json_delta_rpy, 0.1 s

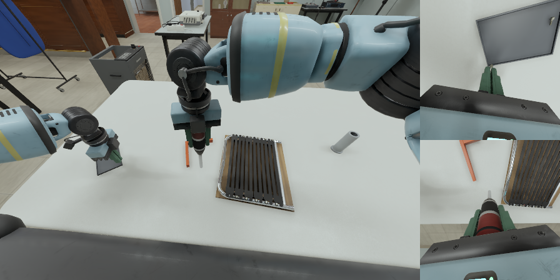R 451 60 219, -4 -1 -100, 22 -97 0, 37. L 476 410 41, 0 -4 -100, 98 18 -1, 2. Base. Head 5 50. Camera 197 7 530, 64 5 -76, 8 -100 0

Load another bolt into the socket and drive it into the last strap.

{"right": {"grip": 0.23}, "left": {"position": {"x": 0.0, "y": -12.0, "z": -0.7}, "rotation": {"roll": 3.8, "pitch": 1.4, "yaw": 8.1}, "grip": 0.00}}
